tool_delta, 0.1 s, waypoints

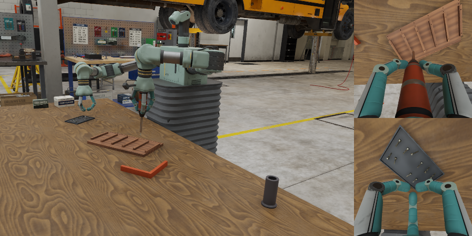R -517 449 1707, 7 99 -11, 22 9 97, 14, tips 0 -15 133, 13 7 133, -13 7 133. L -138 320 1280, -6 99 10, -93 -9 35, 27, tips 0 23 145, 18 -9 145, -18 -10 145. Base. Camera 502, 1 27 96, 100 -4 0

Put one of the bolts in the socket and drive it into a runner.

R522495499494509533499t500500500i499500500m501500500 L531465493501501501486t498471484i467519473m537523466 B500499500
